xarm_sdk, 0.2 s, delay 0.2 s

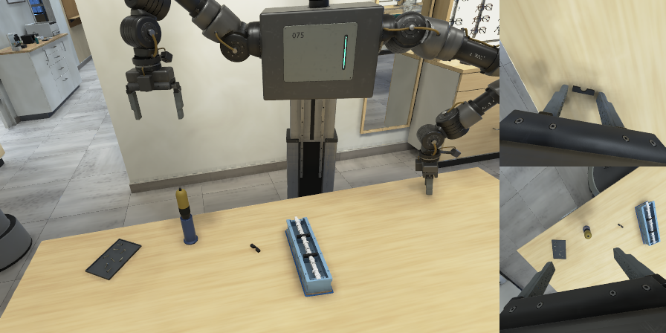R 388 -437 441, 0 0 -100, 1 100 0, 110. L 95 431 17, 4 16 -99, 97 -26 0, 54. Base. Camera 1174 -75 744, -85 -13 -51, -12 99 -7
right.set_servo_cartesian([388.1, -436.8, 440.9, -180.0, 0.0, 179.6])
right.set_gripper_position(850)
left.set_servo_cartesian([94.8, 431.5, 16.6, -179.9, -9.7, 75.2])
left.set_gripper_position(418)
base.move(0.0, 0.0, 0.0)

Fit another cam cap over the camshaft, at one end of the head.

right.set_servo_cartesian([388.2, -436.9, 440.8, -180.0, 0.0, 179.6])
left.set_servo_cartesian([95.1, 431.4, 13.1, -180.1, -9.9, 75.5])
